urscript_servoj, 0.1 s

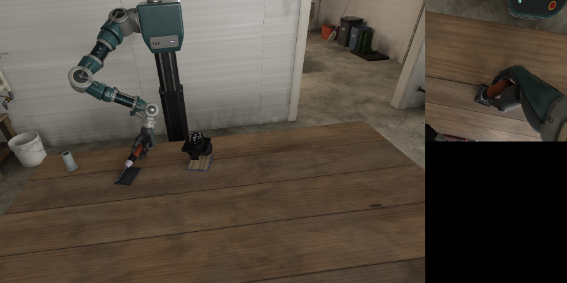R joints 53 36 -116 105 11 -82 -46, 410 -180 51, 81 -50 -30, -26 16 -95, 25, tips 15 26 124, 24 67 125, 5 67 125, -10 43 56, -22 42 51. Torso joints 829. Base. Camera 1441 108 761, -83 7 -56, 12 99 -6
servoj([0.9202, 0.6236, -2.0329, 1.8399, 0.1963, -1.4309, -0.8028])
rq_move(187)
set_thumb([0.015, 0.026, 0.124])
set_index([0.024, 0.067, 0.125])
set_middle([0.005, 0.067, 0.125])
set_ring([-0.010, 0.043, 0.056])
set_little([-0.022, 0.042, 0.051])
set_torso([0.829])
set_base([0.000, 0.000, 0.0000])

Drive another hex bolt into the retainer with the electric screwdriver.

servoj([0.9257, 0.6294, -2.0304, 1.8337, 0.2013, -1.4197, -0.8106])
rq_move(227)
set_thumb([0.017, 0.056, 0.113])
set_index([0.022, 0.052, 0.120])
set_middle([0.005, 0.052, 0.118])
set_ring([-0.011, 0.043, 0.056])
set_little([-0.021, 0.042, 0.051])
